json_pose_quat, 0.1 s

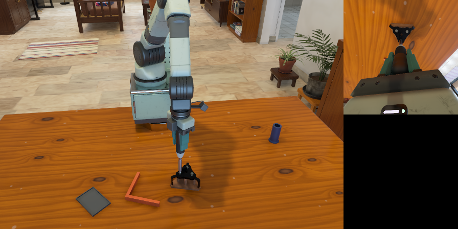R 452 56 204, 0 -1 -100, 87 49 0, 33. Camera 1198 -45 817, -83 8 -55, 10 99 -1
{"arm": {"position": [0.452, 0.056, 0.204], "rotation": [0.003, 0.507, 0.862, -0.002], "gripper": 0.033}}

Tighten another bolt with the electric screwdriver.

{"arm": {"position": [0.452, 0.056, 0.200], "gripper": 0.000}}
